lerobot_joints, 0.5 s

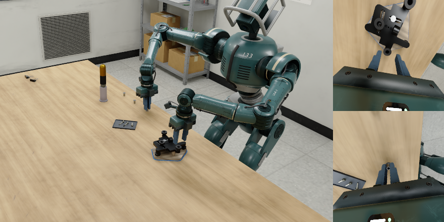R joints 99 73 -124 114 -95 63 -50, 377 -337 33, 0 8 -100, -100 0 0, 10. L joints 75 24 -78 85 -101 90 -31, 503 77 100, 0 -8 -100, -100 -1 0, 39. Torso joints 345. Base. Camera 1401 1041 948, -57 -67 -48, -78 62 6
{"right_j1.pos": 99.0, "right_j2.pos": 72.6, "right_j3.pos": -123.7, "right_j4.pos": 113.6, "right_j5.pos": -94.6, "right_j6.pos": 62.9, "right_j7.pos": -49.5, "right_grip.pos": 9, "left_j1.pos": 75.4, "left_j2.pos": 24.4, "left_j3.pos": -78.4, "left_j4.pos": 85.3, "left_j5.pos": -101.2, "left_j6.pos": 90.3, "left_j7.pos": -30.5, "left_grip.pos": 35, "t1.pos": 344.7, "forward.pos": 0.0, "left.pos": 0.0, "turn_left.pos": 0.0}

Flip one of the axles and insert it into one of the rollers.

{"right_j1.pos": 96.6, "right_j2.pos": 74.8, "right_j3.pos": -116.7, "right_j4.pos": 110.6, "right_j5.pos": -72.2, "right_j6.pos": 57.5, "right_j7.pos": -63.9, "right_grip.pos": 6, "left_j1.pos": 68.1, "left_j2.pos": 34.9, "left_j3.pos": -69.4, "left_j4.pos": 93.6, "left_j5.pos": -93.3, "left_j6.pos": 78.6, "left_j7.pos": -35.9, "left_grip.pos": 36, "t1.pos": 342.7, "forward.pos": -0.1, "left.pos": -0.1, "turn_left.pos": 0.0}
